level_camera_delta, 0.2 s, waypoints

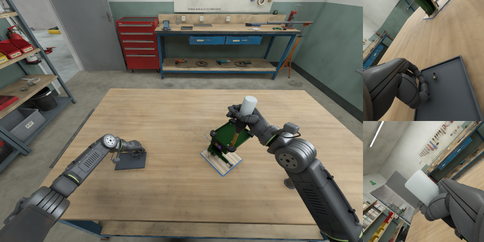R 159 294 354, -94 -3 34, 34 -3 94, 0, tips 15 42 98, 17 45 104, 4 35 100, -10 40 102, -24 56 92. L -232 671 433, 7 100 5, -85 8 -53, 0, tips 15 -33 89, 16 -45 90, 6 -37 54, -8 -36 48, -18 -34 44. Base. Camera 671, 0 69 72, 100 0 0

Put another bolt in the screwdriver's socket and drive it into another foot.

R500498499500500499500t508525482i499472483m500500499r500499500l499500500 L500502499t501499501i500503499m500500500r500500500l500500500 B500500500
